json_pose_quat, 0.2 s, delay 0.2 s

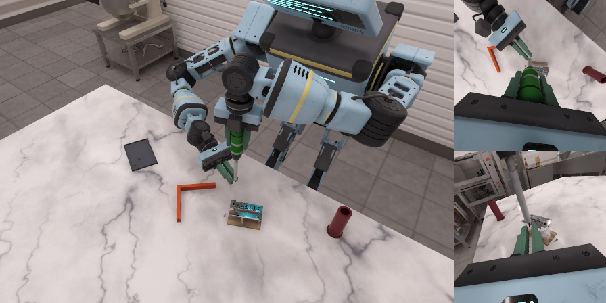R 511 -54 98, 34 92 -18, 94 -34 -1, 7. L 515 -39 265, -1 -1 -100, -31 95 -1, 35. Base. Camera 990 261 798, -58 -40 -71, -58 81 1
{"right": {"position": [0.511, -0.054, 0.098], "rotation": [0.371, -0.632, -0.436, -0.523], "gripper": 0.007}, "left": {"position": [0.515, -0.039, 0.265], "rotation": [0.004, 0.156, -0.988, 0.003], "gripper": 0.035}, "base": [0.000, 0.000, 0.000]}

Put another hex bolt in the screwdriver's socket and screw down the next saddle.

{"right": {"position": [0.510, -0.081, 0.094], "rotation": [0.318, -0.604, -0.497, -0.536], "gripper": 0.012}, "left": {"position": [0.519, -0.030, 0.265], "gripper": 0.000}}
